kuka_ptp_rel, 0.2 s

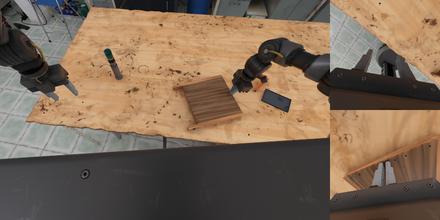R joints 64 48 -84 74 -70 -8 23, 526 -407 53, 0 10 -99, -100 0 0, 6. L joints 105 55 -106 126 -82 4 -4, 419 350 268, 0 0 -100, 26 -96 0, 60. Torso joints 806. Base. Camera 112 -4 720, 44 -3 -90, -6 -100 0

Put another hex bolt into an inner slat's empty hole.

R: PTP_REL {A1 -1.73, A2 1.46, A3 1.87, A4 -4.64, A5 2.65, A6 9.00, A7 -6.23}
R: GRIP(0.4)
L: PTP_REL {A1 -0.08, A2 0.00, A3 -0.04, A4 -0.26, A5 0.05, A6 -0.01, A7 -0.26}
